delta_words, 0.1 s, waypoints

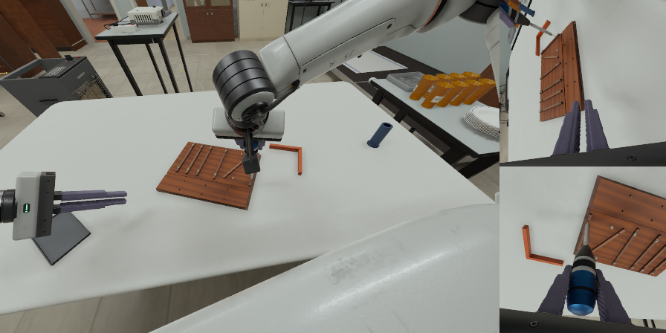R 5 312 340, 5 84 54, -100 0 8, 38. L -352 402 226, 64 62 45, -15 68 -72, 9. Base. Head -20 50. Camera 492, 0 77 64, 100 0 0

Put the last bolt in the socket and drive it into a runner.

R up 1 tipaway 0 close 10 L left 31 down 4 near 7 tipaway 3 cw 8 tipleft 10 open 3 B500500500 E501501
